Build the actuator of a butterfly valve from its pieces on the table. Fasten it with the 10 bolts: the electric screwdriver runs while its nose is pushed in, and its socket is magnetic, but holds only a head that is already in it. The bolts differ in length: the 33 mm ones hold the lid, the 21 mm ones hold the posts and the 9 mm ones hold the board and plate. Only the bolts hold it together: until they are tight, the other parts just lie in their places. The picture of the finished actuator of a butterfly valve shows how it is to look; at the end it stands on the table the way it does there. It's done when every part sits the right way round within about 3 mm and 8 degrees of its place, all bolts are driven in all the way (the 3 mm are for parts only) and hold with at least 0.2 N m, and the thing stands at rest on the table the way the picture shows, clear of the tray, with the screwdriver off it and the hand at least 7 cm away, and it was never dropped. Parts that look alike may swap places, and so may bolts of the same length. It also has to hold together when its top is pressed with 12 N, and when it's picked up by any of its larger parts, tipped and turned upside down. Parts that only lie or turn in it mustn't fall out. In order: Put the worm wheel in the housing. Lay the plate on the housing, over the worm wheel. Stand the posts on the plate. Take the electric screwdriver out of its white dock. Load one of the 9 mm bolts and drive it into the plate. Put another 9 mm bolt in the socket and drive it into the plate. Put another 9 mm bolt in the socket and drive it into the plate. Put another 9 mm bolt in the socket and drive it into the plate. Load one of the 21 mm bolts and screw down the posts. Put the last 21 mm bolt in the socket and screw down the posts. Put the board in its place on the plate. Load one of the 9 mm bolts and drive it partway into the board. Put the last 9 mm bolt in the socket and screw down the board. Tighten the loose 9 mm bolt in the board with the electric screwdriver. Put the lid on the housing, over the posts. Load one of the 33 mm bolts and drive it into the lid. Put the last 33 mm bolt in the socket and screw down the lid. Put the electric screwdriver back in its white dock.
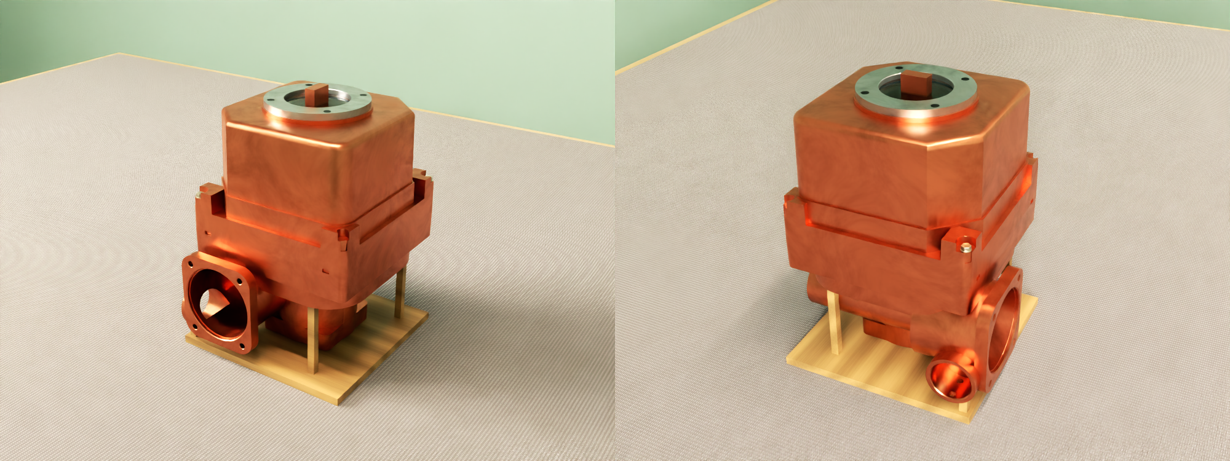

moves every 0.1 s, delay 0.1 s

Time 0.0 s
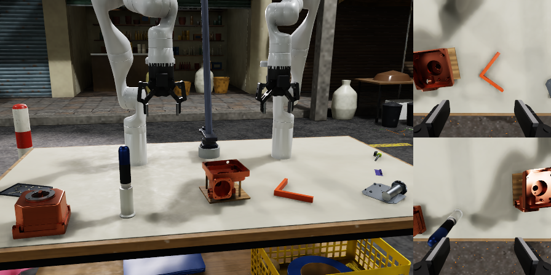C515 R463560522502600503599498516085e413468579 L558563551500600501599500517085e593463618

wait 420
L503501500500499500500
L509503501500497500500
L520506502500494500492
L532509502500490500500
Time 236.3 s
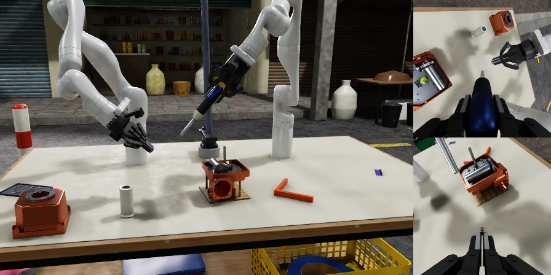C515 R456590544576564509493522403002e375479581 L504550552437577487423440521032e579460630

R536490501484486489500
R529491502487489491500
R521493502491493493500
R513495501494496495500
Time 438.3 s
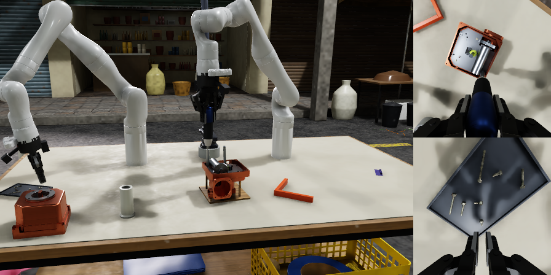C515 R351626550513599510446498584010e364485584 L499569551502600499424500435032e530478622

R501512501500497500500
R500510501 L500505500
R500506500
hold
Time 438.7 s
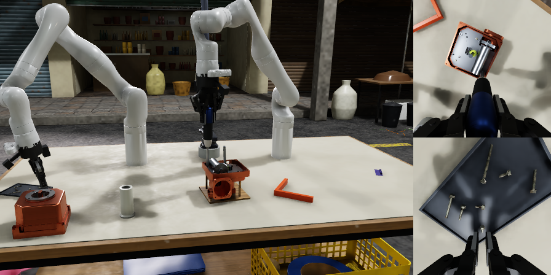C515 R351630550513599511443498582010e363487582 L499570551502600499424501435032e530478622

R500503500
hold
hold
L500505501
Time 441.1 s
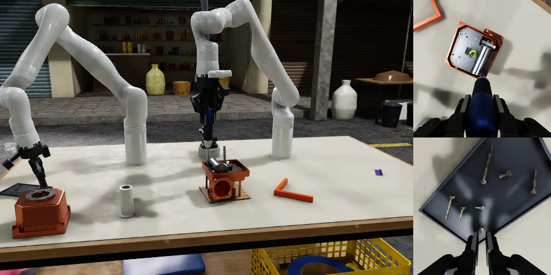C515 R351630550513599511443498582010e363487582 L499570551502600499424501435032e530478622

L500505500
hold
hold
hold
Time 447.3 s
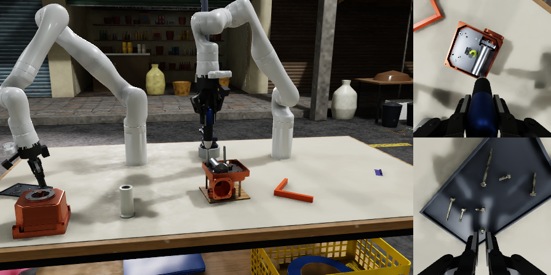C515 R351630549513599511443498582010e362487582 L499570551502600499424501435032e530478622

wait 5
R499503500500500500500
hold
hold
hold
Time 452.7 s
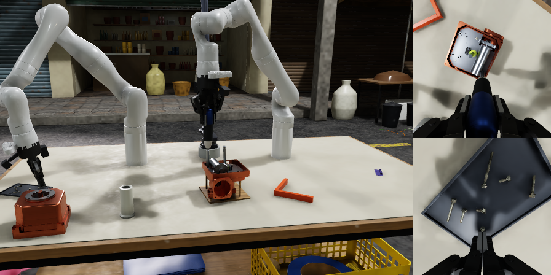C515 R350629549513599511443498582000e363487582 L499570551502600499424501435032e530478622

R507487501500497498500 L500485501
R513480499498491497500 L500473500
R523481498496484495500 L499462499
R496507501501504501500 L501511501
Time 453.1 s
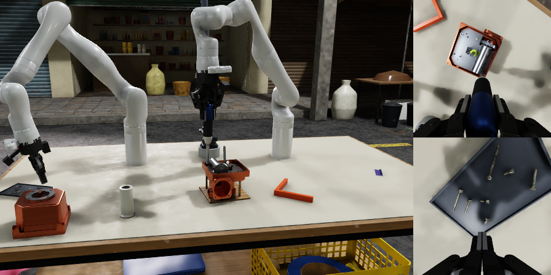C515 R355623549515598510436501577000e365483586 L499563551502600499424500435032e532476622

R484514501 L500526502
hold
hold
hold
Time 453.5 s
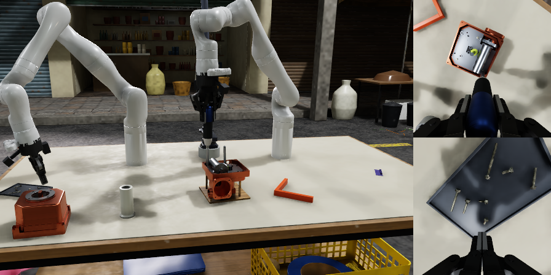C515 R352626549514598511441499581000e364485583 L499567552502600499424500435032e531477623

hold
hold
hold
hold
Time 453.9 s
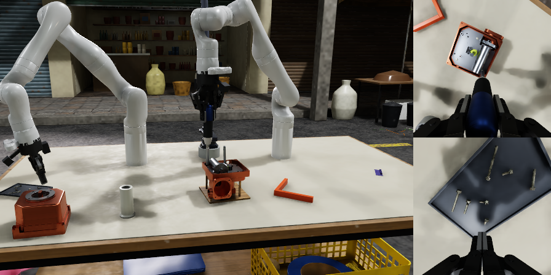C515 R352626549514598511441499581000e364485583 L499567552502600499424501435032e531477622

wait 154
R500500500500500500514
R500500500500500500508
hold
hold
hold
R500500500500501500500
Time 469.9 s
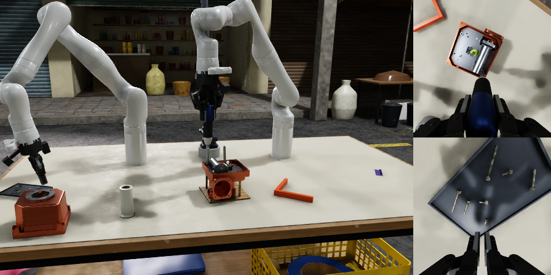C515 R352626549514598511441499581006e364485583 L499567552502600499424501435032e531477622

R499500500500503500500
R498501500500508500500
R497501499500513500500
R497502499501516501500
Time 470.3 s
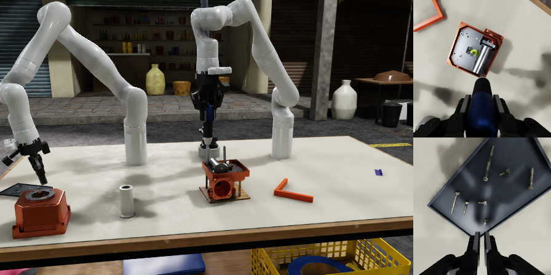C515 R352626549514598510446499584006e364485583 L499567552502600499424501435032e531477622

R497502499501516501500
R498504499500513500500
R498507500500507500500
R500507499500503500500
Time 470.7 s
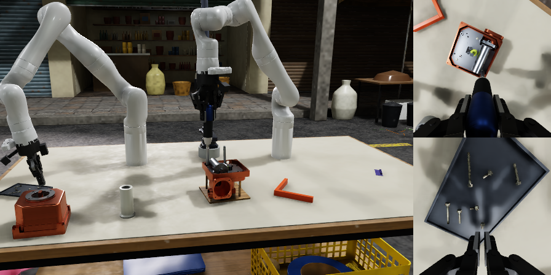C515 R350628549516598508467498594006e364486582 L499567552502600499424501435032e531477622

R501504496
R501501496
hold
R500501500
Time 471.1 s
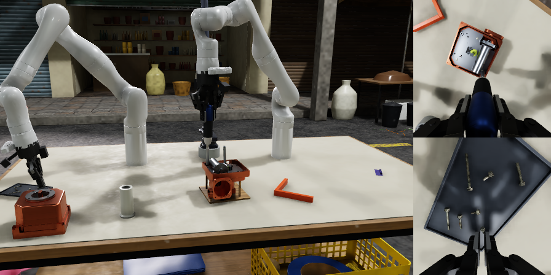C515 R350629548516598508468498595006e363487581 L499567552502600499424501435032e531477622

R500502500
R500503501
hold
hold
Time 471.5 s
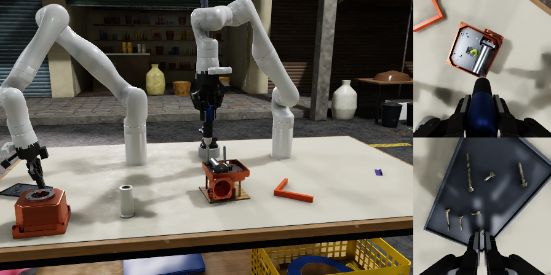C515 R350630548516598507468498595006e363487581 L499567552502600499424501435032e531477622

hold
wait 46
R500501500500500500495
hold
hold
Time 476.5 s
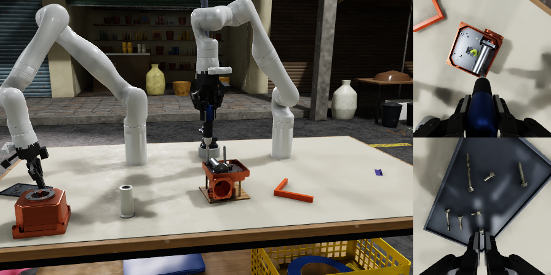C515 R350630548516599507468498595006e363487581 L499567552502600499424501435032e531477622

hold
hold
hold
R500500501 L500498500
R501494500 L500494499
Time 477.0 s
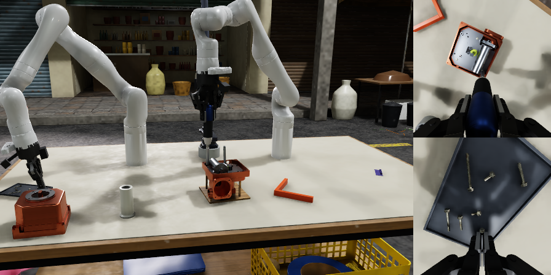C515 R350630548516599507468498595002e363487581 L499567552502600499424501435032e531477622

R502487500500499500500 L501487499
R508482499499494499500 L502478499
R517483499498487496500 L501471500
R527486499496481494500 L500467501
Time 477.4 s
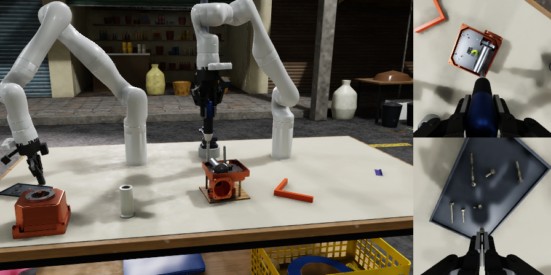C515 R353625548516598507462499593002e366483584 L500561551502600499424501435032e533476622

R533488498495477494500e500494513 L499466501500500500500
R538489498494474493500 L499466500499500502500
R539488498493473492500 L500468499499500505500
R540487498493473492500 L502481499498500512500e522485510
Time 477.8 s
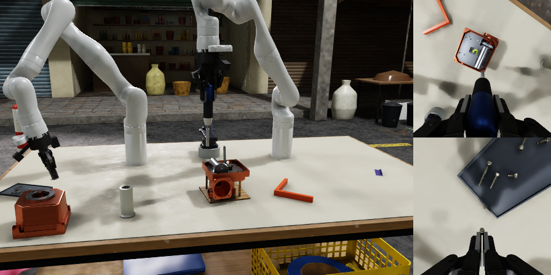C515 R368619547523597507433511573002e367481589 L499547552500600498424498435032e537474622

R540487498493474492500 L503498499497500518500
R539488498492475492500 L504507500496500522500e536478523
R538490499491475491500 L504508501496500524500
R538489498491474491500 L504507500496500525500
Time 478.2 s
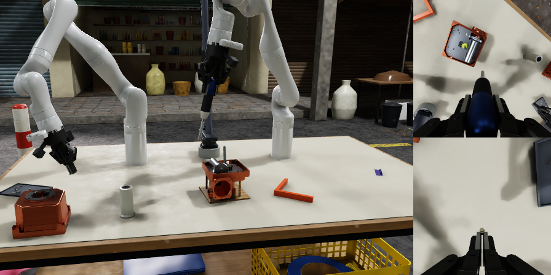C515 R383614546530595506414524545002e367479592 L501546551478597495426480436032e547467628

R538488498490474492500 L505508499496500523500
R539488499489475492500 L504506500496499520500
R538488500489475491500 L503504501497499516500
R538487499489475491500 L502501501498500511500
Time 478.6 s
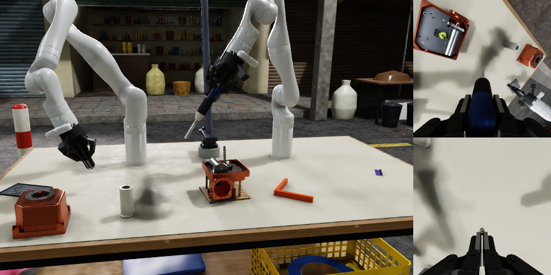C515 R400609546538592506408538506002e366479594 L503549551448585490437454437032e562462632

R539488498488475491500 L502501500499500506500
R540488499488476491500e488508501 L501500500499500503500
R539488499487476491500
R539487499486476491500 L500500501500500501500
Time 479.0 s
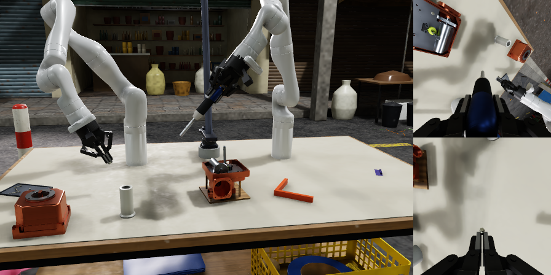C515 R417603546547588506418546465002e363481595 L503550551439578488443446438032e565461632

R540487499486476491500
R540487498486477491500
R540487497485477491500
R540488499485477491500
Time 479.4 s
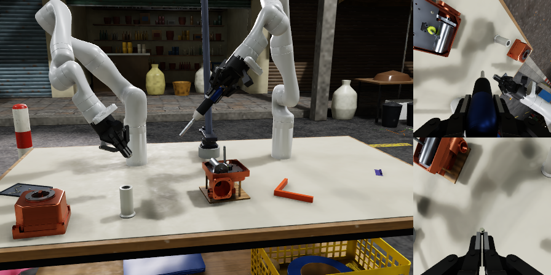C515 R436597546556582507446542427002e358486592 L503550551438578488443446438032e565461632

R540488499484478491500
R540488500484479491500
R539489499483479491500
R538489499483479491500
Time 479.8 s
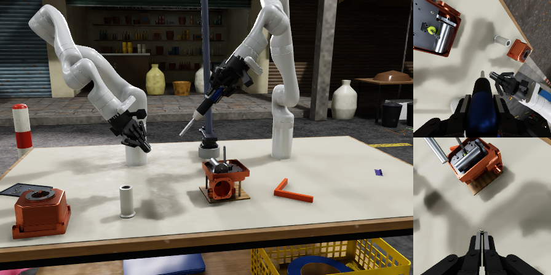C515 R453592546564577508479527406002e355492585 L503550551438578488443446438032e565461632

R535489499483480491500
R530490499486484492500
R525492499488487494500
R518495498492491496500
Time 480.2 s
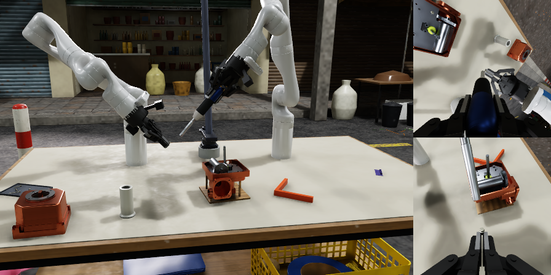C515 R467587546570571509507505400002e353499577 L503550551438578488443446438032e565461632

R511497499495494497500
hold
R501499500
hold
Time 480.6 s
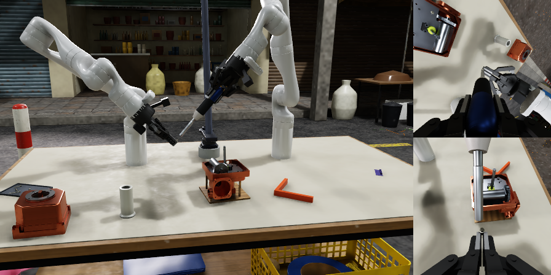C515 R471586546572569510515498401002e353501575 L503550551438578488443446438032e565461632

hold
hold
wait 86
R501499501
R503497502
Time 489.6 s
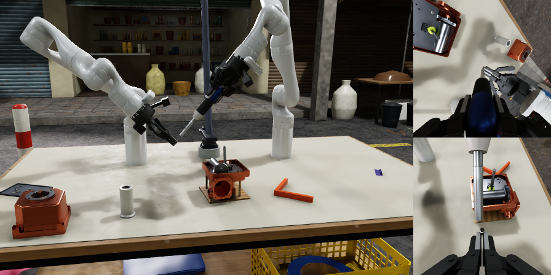C515 R471586546572569510515498401002e353500575 L503550551438578488443446438032e565461632

R505495503
R505493503
R504492503
R503494502
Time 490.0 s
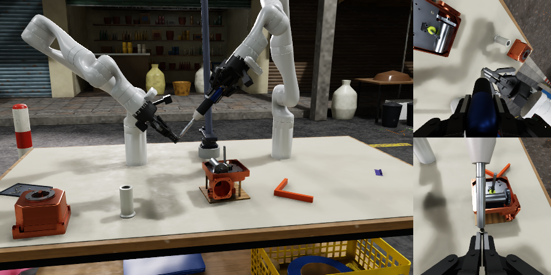C515 R472584547572569509515498401002e354499575 L503550551438578488443446438032e565461632

R503497501
R504500500
R503501500499500502500
R501499500499500508500
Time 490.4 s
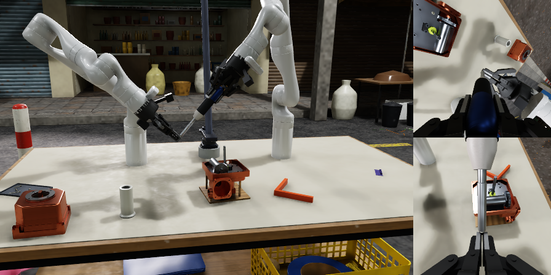C515 R474583547571570509515498401002e356497575 L504550551439578488443446438032e565461632

R500497500499501514500
R500497500499501516500
R500497500498501515500 L499499500497503501500
R500498500498501514500 L499499500490512500500e510499498
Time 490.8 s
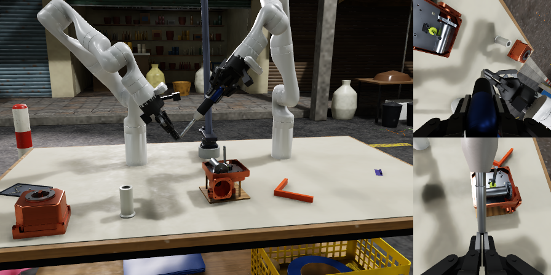C515 R474582547555584507514500401002e373481579 L503550551439578488441445440032e565461632

R501498500498501512500 L499499500483520499500e517498496
R500498500499500509500 L499498500481523499500e518498496
R501498500500500504500 L499498501481523499500e517498497
L500498500481523499500e515499497
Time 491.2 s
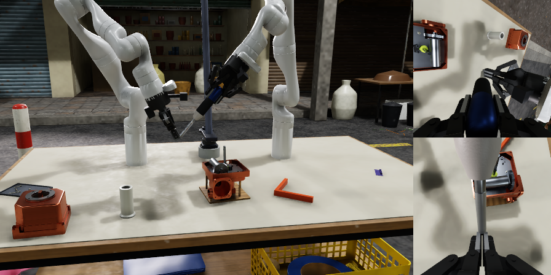C515 R474582547543590506513500401001e383475581 L503550551439578488427438471032e570460631

R501500500 L499499501481523498500e514499496
L499499501482523498500e514499496
L499499501482523498500e513500495
L500500500482523499500e513500494
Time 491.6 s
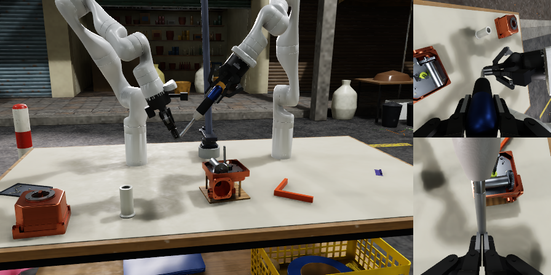C515 R474582547543590506513500401002e383475582 L504550551438577487422441520032e577460629

L499500501482522499500e513500495
R501499500 L499499501484520499500e512500495
R502498500 L499499500491512499500
L499499500
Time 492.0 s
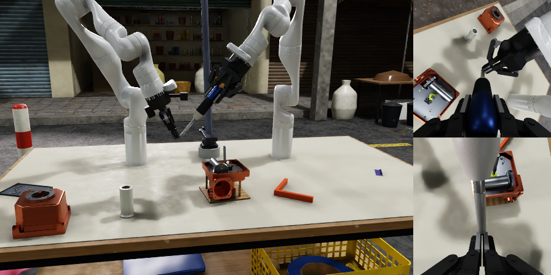C515 R474582548543590506513500401001e383475582 L504550551437576487430451551032e581460628

hold
hold
hold
hold
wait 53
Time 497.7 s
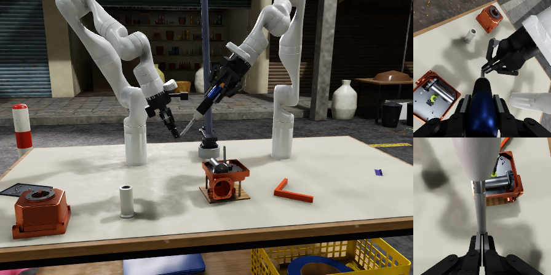C515 R474582547543590506513500401001e384474582 L504550551437576487430451552032e582460628

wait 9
R501499500500500499514
R501500500500500499506
hold
hold
hold
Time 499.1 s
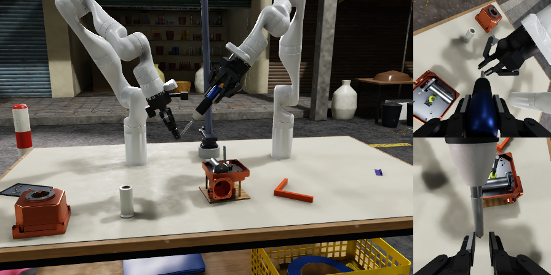C515 R474582547544590506513500401020e383475581 L503550552436576487431450552032e582460628

hold
hold
R497497499
R493492498
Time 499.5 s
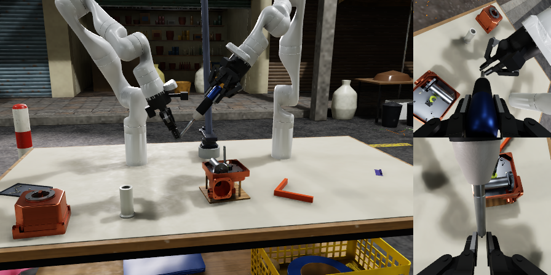C515 R474581548544590506513500401012e383475582 L503550551436576487430450552032e582460628

R486484497
R478478497499499501500e486498520
R467485499498498503500 L502499499500500499500
R457502501498496504503 L504498498500500497500
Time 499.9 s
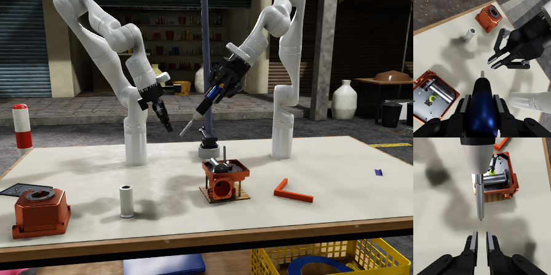C515 R465574547542591504514498401012e378474590 L504550551437576488430451552032e582460628

R450515502497495505500 L509496495501500493500
R447519502496495506495 L514494492502500489500
R447519502496494507500 L520492487503500484500
R448520501497494507500 L526490483503500479500e481505483
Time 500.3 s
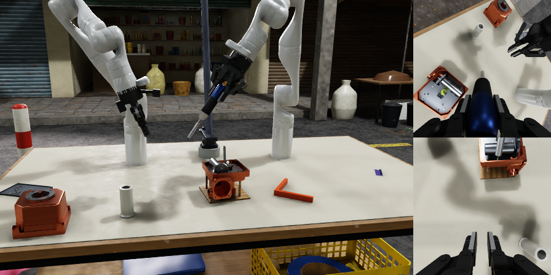C515 R443581548535594502522494403010e370475598 L509548548450586490423461551032e579461625

R450520501497495506500 L528490482503500477500
R452519502497495506500 L528490482503500477500
R453518503497495506500 L527491482504500477500
R451519503497495506500 L527495483504499478500
